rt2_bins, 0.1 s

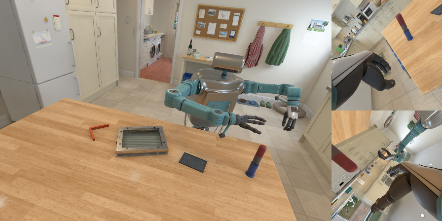R 643 -77 1067, 77 64 0, -64 77 0, 96, tips 15 -12 123, 21 105 124, 4 106 126. L 522 270 958, 0 0 -100, -91 42 0, 30, tips 15 -24 124, 24 -70 125, 7 -69 125. Base. Camera 1190 -754 1501, -83 27 -48, 25 96 10

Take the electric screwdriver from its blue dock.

0 128 128 117 128 128 129 0 128 128 128 128 128 128 128 128 128 128 128 128 128 128 128 173 128 128 128 128 128 128 128 128 128 128 128 128
